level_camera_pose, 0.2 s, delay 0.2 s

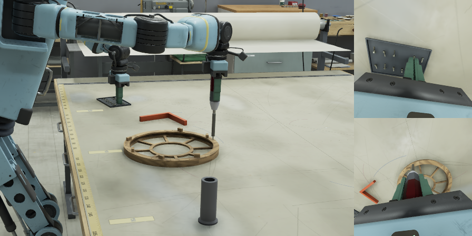R 135 445 1816, 0 100 0, 17 1 -99, 32. L -230 605 2334, -1 100 1, 46 1 -89, 2. Base. Camera 620, 1 28 96, 100 -2 0
R534611704500600500517501401032 L442651834499600501546501411002 B500500500

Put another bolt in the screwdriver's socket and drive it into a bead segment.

R534612704500600500517500401000 L442652834499600501546501411000
